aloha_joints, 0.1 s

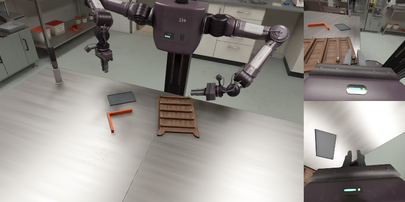R joints 142 73 -140 125 -82 11 -14, 371 -334 882, 0 -1 -100, -50 -87 1, 16. L joints 84 92 -126 120 -17 47 -147, 310 177 821, 5 -96 -29, -100 -5 0, 16. Torso joints 628. Base. Camera 1321 255 1490, -76 -24 -60, -33 94 4
[1.457, 1.609, -2.206, 2.088, -0.301, 0.824, -2.568, 0.15, 2.478, 1.278, -2.449, 2.183, -1.438, 0.185, -0.240, 0.15, 0.628, 0.000, 0.000, 0.000]

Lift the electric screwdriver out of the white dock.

[1.474, 1.652, -2.169, 2.109, -0.363, 0.840, -2.570, 0.15, 2.477, 1.275, -2.449, 2.182, -1.438, 0.186, -0.242, 0.15, 0.628, 0.000, 0.000, 0.000]
